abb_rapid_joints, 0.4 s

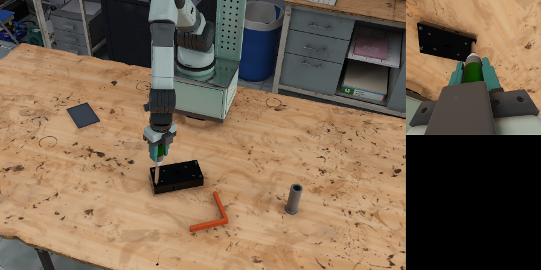R joints 5 39 16 103 -22 44 -36, 483 6 200, -1 -10 -100, 87 -49 4, 34. Camera 1398 423 1161, -72 -21 -66, -30 95 3
MoveAbsJ [4.7,38.5,15.7,102.6,-22.4,43.7,-35.9], vmax, fine, tool0;
g_MoveTo 33.6;

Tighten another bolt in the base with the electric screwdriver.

MoveAbsJ [5.1,37.4,16.2,102.5,-21.9,44.5,-36.4], vmax, fine, tool0;
g_MoveTo 23.6;
